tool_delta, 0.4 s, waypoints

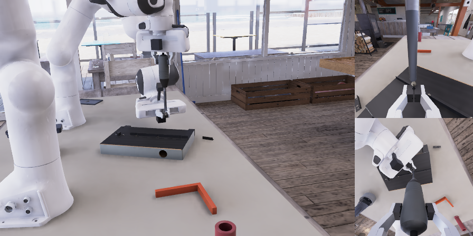R -56 165 1180, 1 100 3, 89 1 -46, 38. L -61 373 1191, 29 11 -95, -96 0 -29, 2. Camera 486, -1 31 95, 100 4 0

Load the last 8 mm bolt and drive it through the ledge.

R500500506500500499462 L502500500500499500502
